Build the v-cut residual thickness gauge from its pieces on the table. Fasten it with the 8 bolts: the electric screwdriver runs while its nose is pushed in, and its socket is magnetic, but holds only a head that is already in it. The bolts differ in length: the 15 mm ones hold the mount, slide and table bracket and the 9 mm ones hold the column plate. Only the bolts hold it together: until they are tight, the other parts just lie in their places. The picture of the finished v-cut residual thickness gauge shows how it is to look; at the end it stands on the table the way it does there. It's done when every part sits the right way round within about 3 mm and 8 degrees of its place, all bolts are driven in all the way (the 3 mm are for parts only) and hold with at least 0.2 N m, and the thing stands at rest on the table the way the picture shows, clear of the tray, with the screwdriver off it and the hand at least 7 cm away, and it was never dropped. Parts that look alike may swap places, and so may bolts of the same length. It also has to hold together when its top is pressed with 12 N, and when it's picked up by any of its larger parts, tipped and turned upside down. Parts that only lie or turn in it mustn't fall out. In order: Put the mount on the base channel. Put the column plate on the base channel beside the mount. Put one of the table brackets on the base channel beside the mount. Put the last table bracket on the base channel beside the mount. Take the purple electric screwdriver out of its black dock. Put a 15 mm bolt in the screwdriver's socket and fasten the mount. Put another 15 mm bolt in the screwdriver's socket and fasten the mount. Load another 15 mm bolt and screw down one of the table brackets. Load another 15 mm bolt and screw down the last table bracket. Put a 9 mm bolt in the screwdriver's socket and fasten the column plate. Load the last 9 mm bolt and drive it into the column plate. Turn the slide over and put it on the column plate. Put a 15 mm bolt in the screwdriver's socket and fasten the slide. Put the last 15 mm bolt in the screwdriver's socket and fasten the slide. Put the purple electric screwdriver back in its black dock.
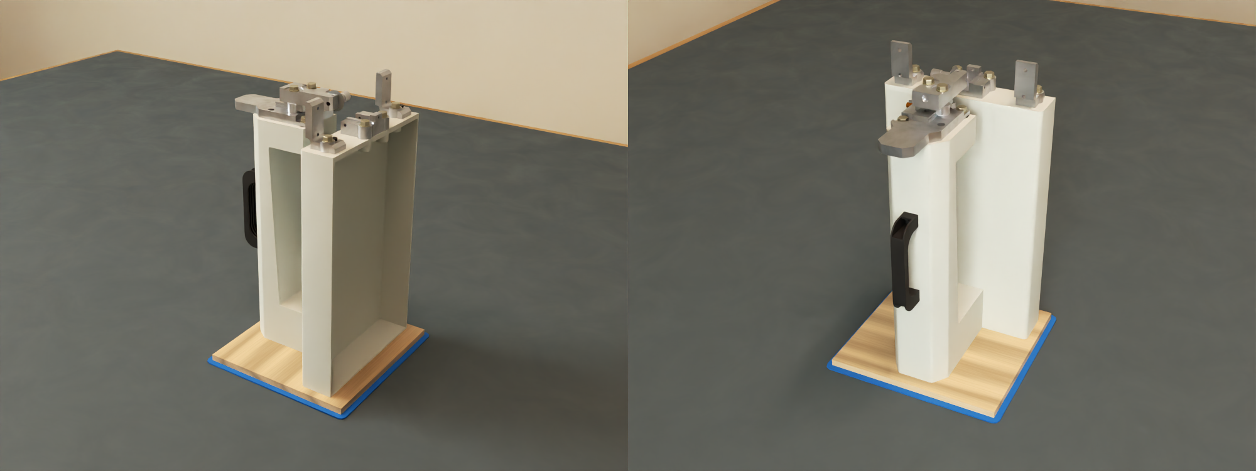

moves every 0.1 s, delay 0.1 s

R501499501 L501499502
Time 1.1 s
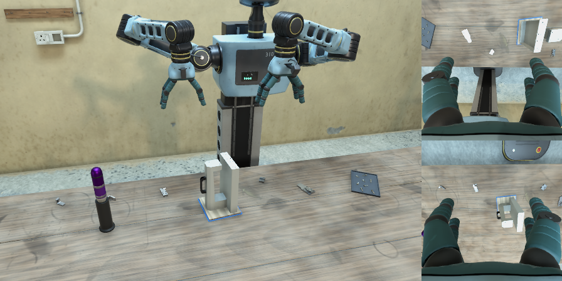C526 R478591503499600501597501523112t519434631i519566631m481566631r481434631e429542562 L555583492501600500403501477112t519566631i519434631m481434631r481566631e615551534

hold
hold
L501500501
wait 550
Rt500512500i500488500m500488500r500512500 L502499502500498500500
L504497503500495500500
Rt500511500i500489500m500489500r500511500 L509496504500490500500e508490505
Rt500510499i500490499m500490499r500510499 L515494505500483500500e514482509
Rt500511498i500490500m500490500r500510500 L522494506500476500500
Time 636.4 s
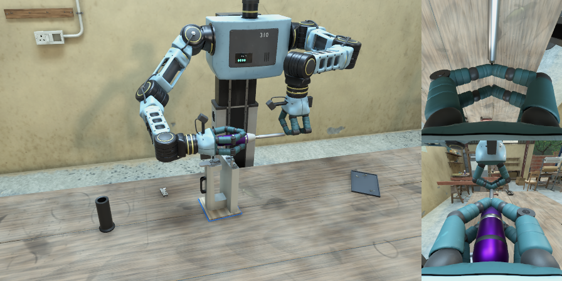C526 R525605466598498521521499402000t520494629i519505631m481510629r481489630e449594527 L565607474504600500477501597000t519505608i519495608m481495608r481505608e614556531

R506498503
R508499503
R508499503 L499499502
R508499503
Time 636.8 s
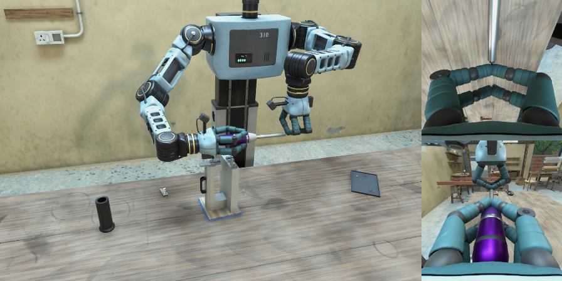C526 R526605466598498521521500402000t520494629i519505631m481509629r481489630e450594527 L566607474504600500477501597000t519505609i519495609m481495608r481505608e615556531

R507499503 Lt500493494i500511490
hold
hold
hold
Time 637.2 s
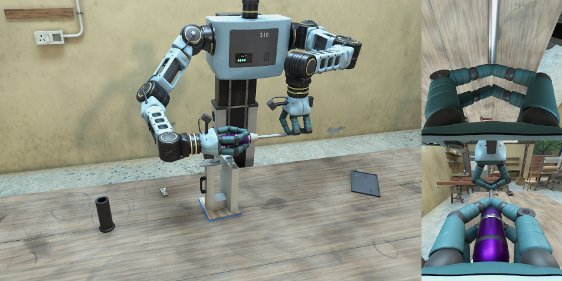C526 R527605466598498521521500402000t520494629i519505631m481509629r481489630e450594527 L566607474504600500477501597000t519505609i519495609m481495608r481505608e615556531

hold
R502499502 Lt500494496i500512489
R499499502 Lt500494496i500510491
hold
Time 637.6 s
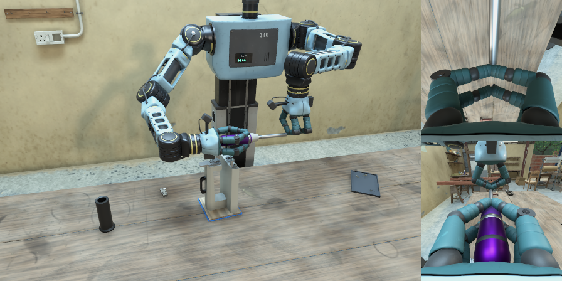C526 R527605466598498521521500402000t520494629i519505631m481509629r481489630e450594527 L566607474504600500477501597000t519503607i519496608m481495608r481505608e615556531

R500498502
hold
hold
hold
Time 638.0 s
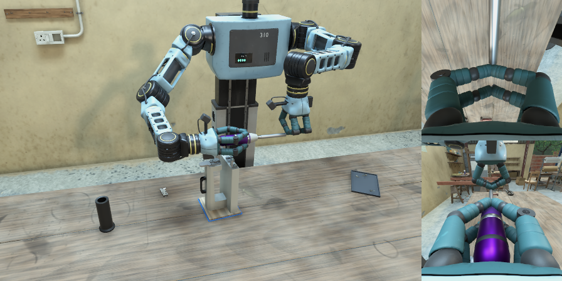C526 R526605466598498521521500402000t520494629i519505631m481509629r481489630e450594527 L565607474504600500477501597000t519503607i519496608m481495608r481505608e614556531

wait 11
Lt500495497i500509492m500510492r500490492
Lt500500499i500504496m500505496r500495496
Lt500505502i500496500m500498500r500503500
Lt500508502i500493501m500494501r500506501
hold
hold
hold
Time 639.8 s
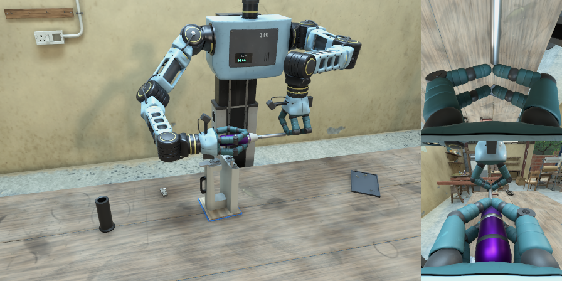C526 R526605466598498521521500402000t520494629i519505631m481509629r481489630e450594527 L565607474504600500477501597003t519510609i519491609m481490609r481510609e614556531

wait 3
R500499502
hold
R499499501
R498498501
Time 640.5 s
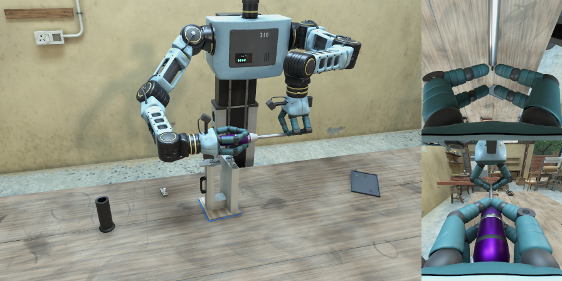C526 R526605466598498521521500402000t520494629i519505631m481509629r481489630e450594527 L565607474504600500477501597006t519511609i519489609m481489609r481511609e614556531

R497497501
R496497501500500501500
R496496501499500502500
R495495501499500504500
